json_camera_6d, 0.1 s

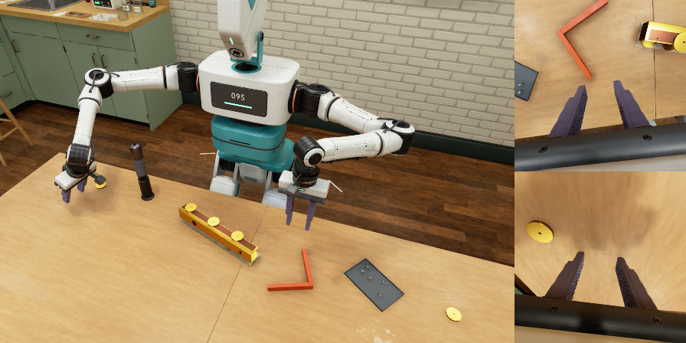R -669 81 1239, -46 51 73, -45 57 -69, 54. L 122 150 1002, -2 77 63, -94 -23 25, 46. Base. Camera 895, 2 -77 -64
{"right": {"position": [-0.669, 0.081, 1.239], "rotation": [0.764, 0.644, 0.031, -0.452, 0.569, -0.688], "gripper": 0.054}, "left": {"position": [0.122, 0.150, 1.002], "rotation": [-0.342, 0.591, -0.730, -0.939, -0.232, 0.252], "gripper": 0.046}, "base": [0.000, 0.000, 0.000]}

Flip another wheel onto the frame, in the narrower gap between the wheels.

{"right": {"position": [-0.655, 0.067, 1.250], "rotation": [0.713, 0.701, -0.017, -0.540, 0.534, -0.651], "gripper": 0.054}, "left": {"position": [0.122, 0.150, 1.003], "rotation": [-0.342, 0.591, -0.730, -0.940, -0.232, 0.252], "gripper": 0.046}, "base": [0.000, 0.000, 0.000]}
